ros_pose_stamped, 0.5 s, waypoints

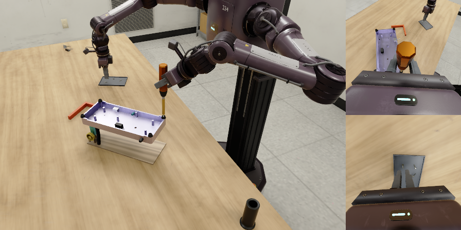R 546 -449 47, 0 0 -100, -33 -94 0, 10. L 452 145 295, 38 -67 -64, -87 -49 0, 29. Base. Camera 757 924 782, -33 -73 -60, -91 41 0
right_pose: {position: {x: 0.5456, y: -0.4494, z: 0.0469}, orientation: {x: 0.986, y: -0.169, z: 0.000, w: 0.001}}
right_gripper: {position: 0.0101}
left_pose: {position: {x: 0.4516, y: 0.1449, z: 0.2950}, orientation: {x: 0.781, y: -0.459, z: 0.366, w: 0.213}}
left_gripper: {position: 0.0295}
base: {forward: 0.0000, left: 0.0000, turn_left: 0.000}

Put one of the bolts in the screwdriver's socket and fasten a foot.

right_pose: {position: {x: 0.5455, y: -0.4491, z: 0.0471}, orientation: {x: 0.986, y: -0.169, z: 0.000, w: 0.001}}
right_gripper: {position: 0.0102}
left_pose: {position: {x: 0.4508, y: 0.1454, z: 0.2924}, orientation: {x: 0.781, y: -0.459, z: 0.366, w: 0.213}}
left_gripper: {position: 0.0199}
